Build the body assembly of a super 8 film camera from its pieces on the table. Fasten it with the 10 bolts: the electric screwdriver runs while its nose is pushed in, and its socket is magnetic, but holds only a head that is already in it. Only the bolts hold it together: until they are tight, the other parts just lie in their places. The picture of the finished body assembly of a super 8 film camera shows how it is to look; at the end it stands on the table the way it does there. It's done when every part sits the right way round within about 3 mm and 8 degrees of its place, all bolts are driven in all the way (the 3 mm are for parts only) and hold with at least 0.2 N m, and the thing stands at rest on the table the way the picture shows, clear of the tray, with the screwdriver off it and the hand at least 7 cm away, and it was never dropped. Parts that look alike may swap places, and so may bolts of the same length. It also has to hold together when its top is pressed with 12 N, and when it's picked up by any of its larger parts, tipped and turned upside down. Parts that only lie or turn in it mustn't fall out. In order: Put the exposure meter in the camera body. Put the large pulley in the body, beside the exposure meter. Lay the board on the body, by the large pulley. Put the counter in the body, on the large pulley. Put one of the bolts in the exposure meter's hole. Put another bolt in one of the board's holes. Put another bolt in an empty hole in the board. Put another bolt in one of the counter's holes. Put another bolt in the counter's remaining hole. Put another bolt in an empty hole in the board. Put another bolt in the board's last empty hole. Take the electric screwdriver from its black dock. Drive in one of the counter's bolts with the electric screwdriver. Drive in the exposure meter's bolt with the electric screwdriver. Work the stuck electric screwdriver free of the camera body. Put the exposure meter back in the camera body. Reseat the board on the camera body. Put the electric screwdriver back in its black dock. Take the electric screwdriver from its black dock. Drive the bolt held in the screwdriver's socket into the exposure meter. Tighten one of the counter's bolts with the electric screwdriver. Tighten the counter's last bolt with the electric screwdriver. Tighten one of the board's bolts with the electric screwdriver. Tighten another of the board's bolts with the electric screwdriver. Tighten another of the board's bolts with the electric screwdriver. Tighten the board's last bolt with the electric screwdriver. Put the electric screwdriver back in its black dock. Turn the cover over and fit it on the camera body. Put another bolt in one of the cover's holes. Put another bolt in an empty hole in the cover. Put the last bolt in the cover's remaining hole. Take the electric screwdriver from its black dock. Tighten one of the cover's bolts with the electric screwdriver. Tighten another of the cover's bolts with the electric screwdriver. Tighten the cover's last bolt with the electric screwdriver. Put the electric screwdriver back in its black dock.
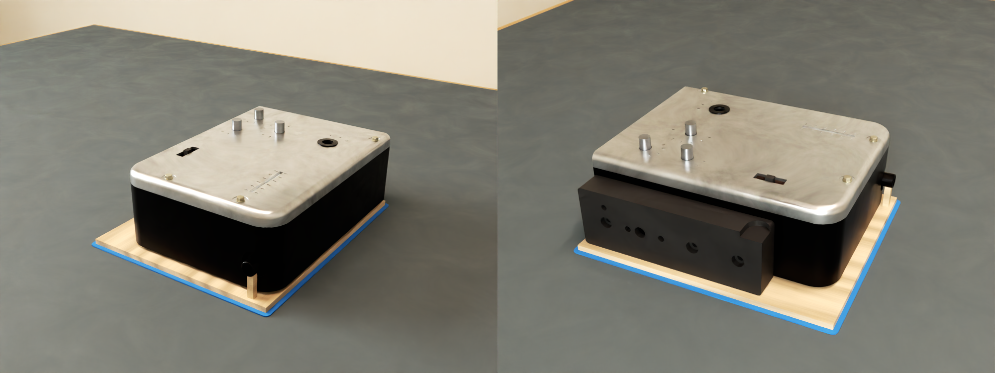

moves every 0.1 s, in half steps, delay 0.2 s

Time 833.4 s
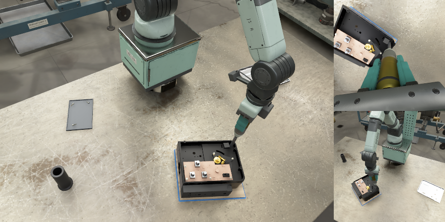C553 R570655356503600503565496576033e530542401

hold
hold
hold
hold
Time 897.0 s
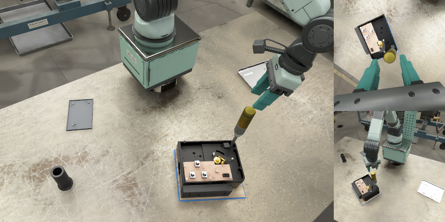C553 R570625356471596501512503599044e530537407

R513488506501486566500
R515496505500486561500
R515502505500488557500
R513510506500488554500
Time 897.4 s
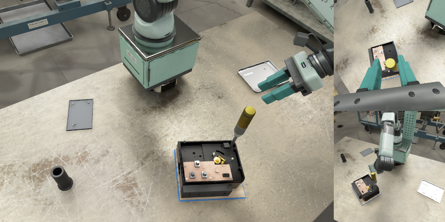C553 R573621357427568496499506600036e553555404

R513516506500488549500e571574520
R515524505500488545500e574574536
R518530506499490540500e574578548
R516536507498490534500e563578545
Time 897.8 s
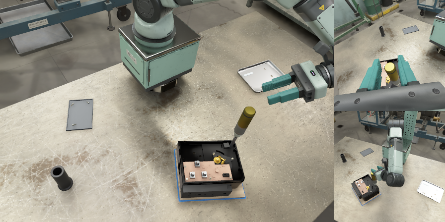C553 R576623358409541490491504599036e564566405

R517542508498490532500e554578542
R516548507500490526500e543576532
R517556508499490522500
R517566508500488519500e529578524
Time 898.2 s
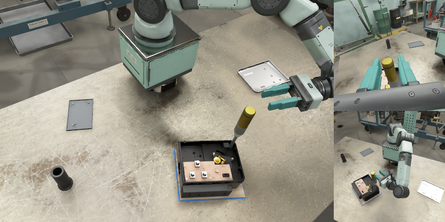C553 R579631360403517483483501599036e578583415

R516570507500488514500e525580525
R519580507499488510500
R518586506500490504500
R519594507501488502500
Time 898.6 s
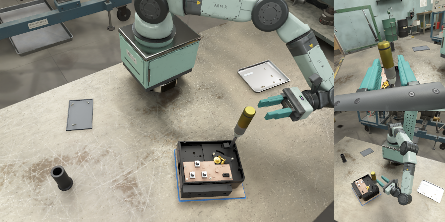C553 R584648362404504474474499596036e585604420

R516596507500488500500
R513586506501488497500
R508574502502490496500
R499554498502494496500
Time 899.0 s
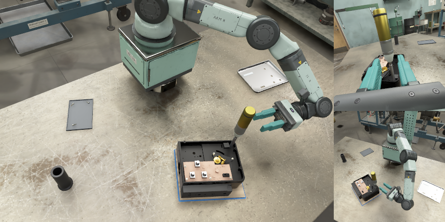C553 R587666363406503467467499594036e586617421

R485534495501496497500
R476520491
R472512489
R478508490
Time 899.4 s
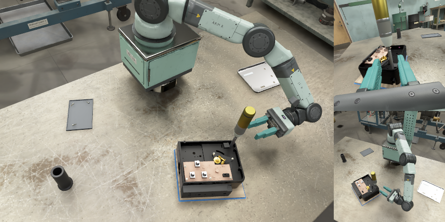C553 R585676362408506462462499593036e585624421

R487506494
R493504497
hold
hold
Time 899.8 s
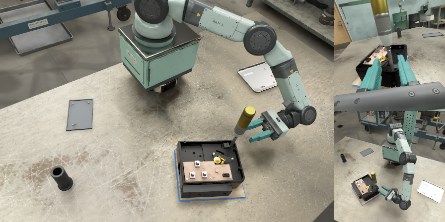C553 R581678361408506462462499593036e585623421

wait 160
R497500499
R493500497500500500503
R487502494
R478504490500500500496
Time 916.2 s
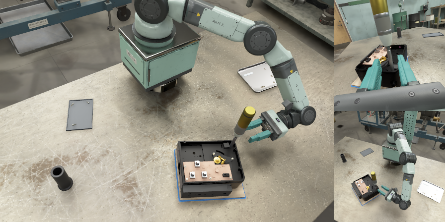C553 R581678360407506462462499593036e585622420

R465504486
R459504483499502503489
R459504483
R464502487500500500500
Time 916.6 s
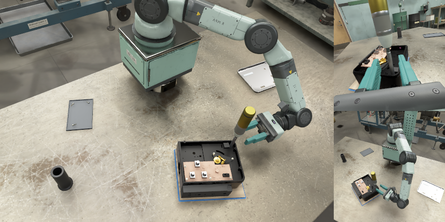C553 R576678359408506462462499593035e585620420

R475500490
R484500493
R491500496
R496500498500500500503
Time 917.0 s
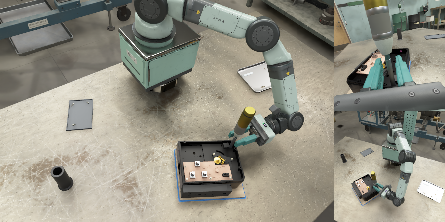C553 R569679355407505463463498593028e585617418

hold
R500500500500500500495
hold
hold
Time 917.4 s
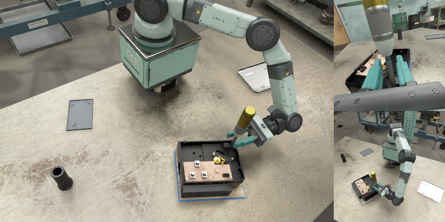C553 R567679355407505463463499593031e585616418

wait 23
R500500500500500500474
hold
hold
hold
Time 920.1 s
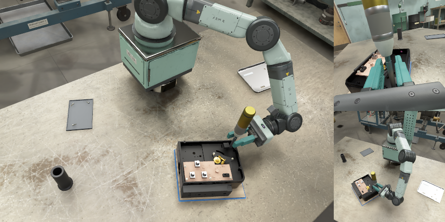C553 R567679355407505463463499593026e585616418

hold
hold
hold
hold
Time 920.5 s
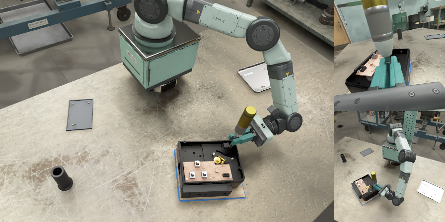C553 R567679355407505463463499593010e585616418

hold
hold
hold
hold
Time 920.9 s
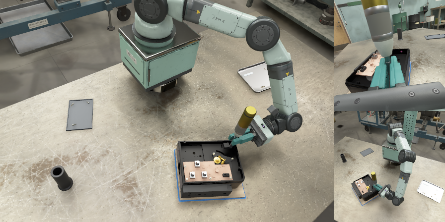C553 R567679355407505463463498593010e585616418

hold
hold
hold
hold
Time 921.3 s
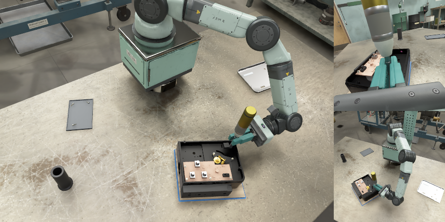C553 R567679355407505463463498593010e585616418

hold
hold
hold
hold
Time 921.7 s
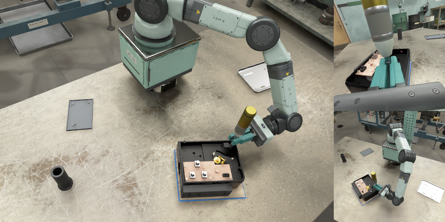C553 R567679355407505463463498593010e585616418

hold
hold
hold
hold
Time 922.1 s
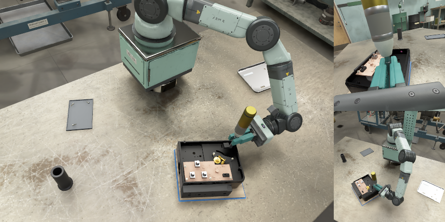C553 R567679355407505463463498593010e585616418

hold
hold
hold
hold
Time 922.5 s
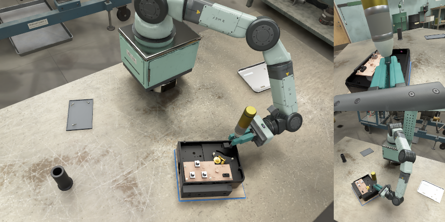C553 R567679355407505463463498593010e585616418

hold
hold
hold
hold
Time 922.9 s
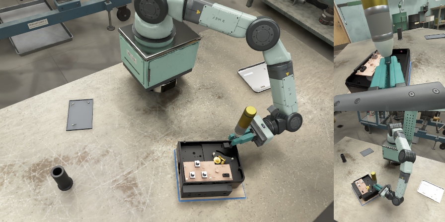C553 R567679355407505463463498593010e585616418

hold
R500500500500496500500
R501500497500484500500
R501500497500474500500e511472529
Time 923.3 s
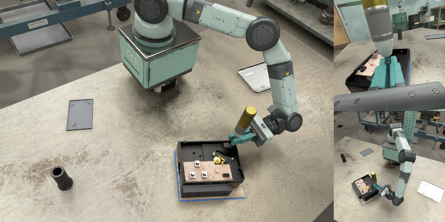C553 R567679355407505463463498593010e585616419

R502500496500470500500
R503500498502468499500
R503502498502466499500
R503502498501468502500
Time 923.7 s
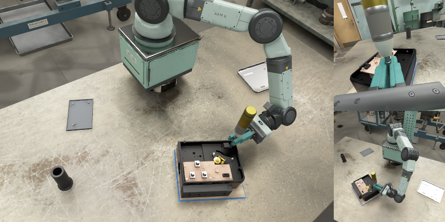C553 R568679354414505448448499586010e587612424

R504502500501468502500
R504502500503472501500
R504502502503484501500
hold
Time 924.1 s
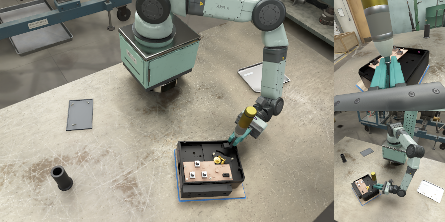C553 R568679354430504429428499570010e589607434

hold
hold
R502502503
hold
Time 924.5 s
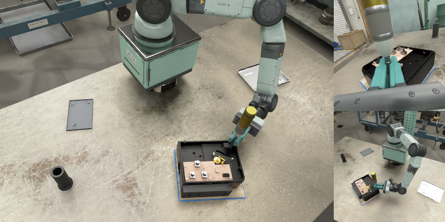C553 R569679353435505424424499565010e589606436

hold
hold
hold
hold
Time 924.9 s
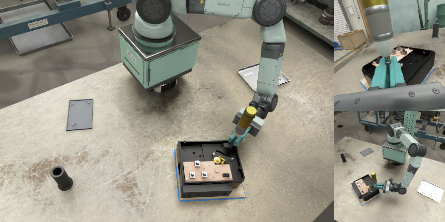C553 R569679353435505424424499565010e589606436

hold
hold
hold
hold
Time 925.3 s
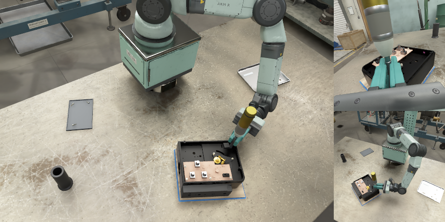C553 R569679353435505424424499565010e589606436

hold
hold
hold
hold
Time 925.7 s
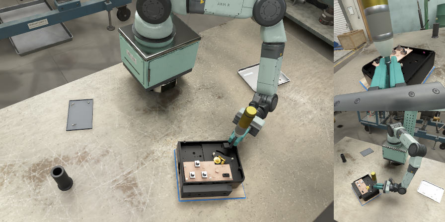C553 R569679353435505424424499565010e589606436

hold
hold
hold
hold
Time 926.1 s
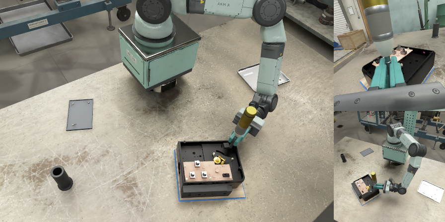C553 R569679353436505424424499565010e589606436

hold
hold
hold
hold
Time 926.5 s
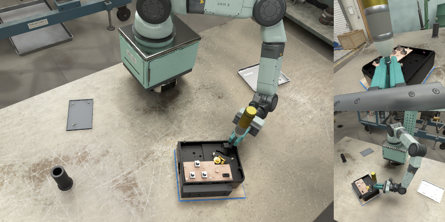C553 R569679353435505424424499565010e589606436

hold
hold
hold
hold
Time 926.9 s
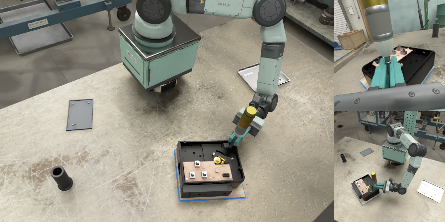C553 R569679353435505424424499565010e589606436

hold
hold
hold
hold
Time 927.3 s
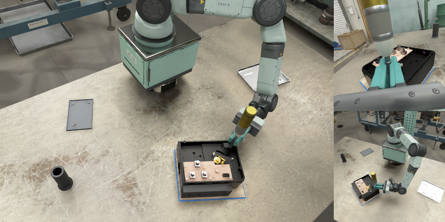C553 R569679353435505424424499565010e589606436

hold
hold
hold
hold
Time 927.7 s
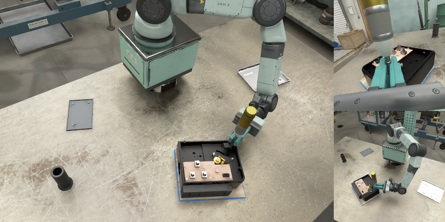C553 R569679353435505424424499565010e589606436

hold
hold
hold
hold
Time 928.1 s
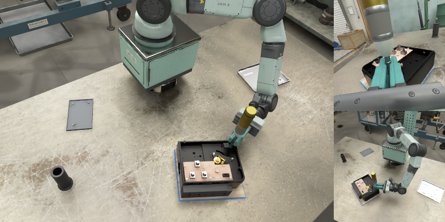C553 R569679353435505424424499565010e589606436

hold
hold
hold
hold
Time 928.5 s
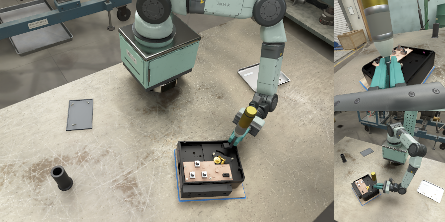C553 R569679353435505424424499565010e589606436

hold
hold
hold
hold
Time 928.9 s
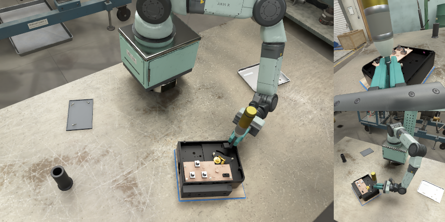C553 R569679353435505424424499565010e589606436

hold
hold
hold
hold
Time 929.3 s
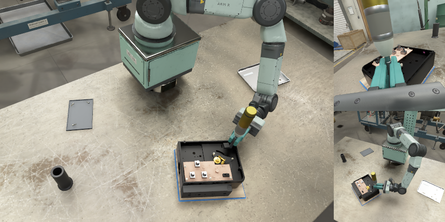C553 R569679353435505424424499565010e589606436

hold
hold
hold
hold
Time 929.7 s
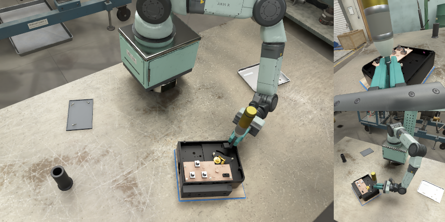C553 R569679353435505424424499565010e589606436

hold
hold
hold
hold
